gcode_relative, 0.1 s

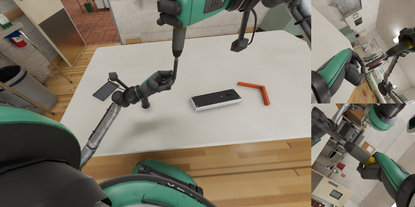R 441 129 417, 41 91 -7, -91 41 -7, 0, tips 35 61 104, 20 35 71, 5 35 71, -9 30 65, -21 30 63. L 414 64 236, -9 -96 27, -100 8 -5, 0, tips 17 -39 106, 19 -52 107, 7 -44 70, -10 -40 63, -22 -40 57. Base. Head 20 46. Camera 146 28 486, 52 24 -82, 34 -94 -6

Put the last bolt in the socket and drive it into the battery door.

G4 P0
